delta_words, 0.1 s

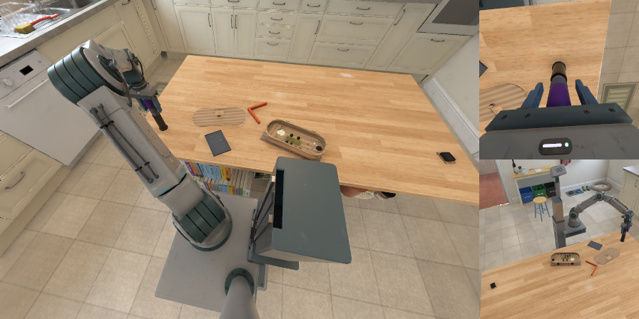R -427 533 626, 0 100 0, -99 0 16, 64. Base. Head -80 58. Camera 667, 0 85 53, 100 0 0

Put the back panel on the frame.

R up 3 B500500500 E501500
